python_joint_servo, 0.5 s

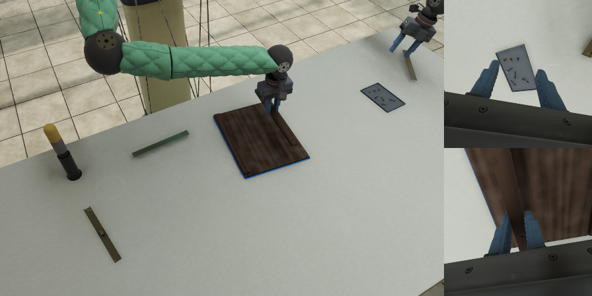R joints 65 16 -93 91 -115 80 -95, 696 123 95, -1 0 -100, -13 -99 0, 20. L joints 76 70 -102 75 110 -73 -35, 716 685 157, -14 -29 -95, 52 79 -32, 55. Torso joints 843. Base. Camera 1433 -460 966, -58 30 -76, 47 88 -1
right.servo_j([1.133, 0.275, -1.625, 1.583, -2.003, 1.405, -1.661])
right.gripper.move(0.020)
left.servo_j([1.332, 1.227, -1.775, 1.305, 1.925, -1.265, -0.617])
left.gripper.move(0.055)
torso.move(0.843)
base.move(0.000, 0.000, 0.000)

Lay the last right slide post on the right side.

right.servo_j([1.132, 0.275, -1.626, 1.581, -2.004, 1.403, -1.662])
right.gripper.move(0.001)
left.servo_j([1.299, 1.263, -1.791, 1.221, 1.735, -1.130, -0.714])
left.gripper.move(0.058)
torso.move(0.844)
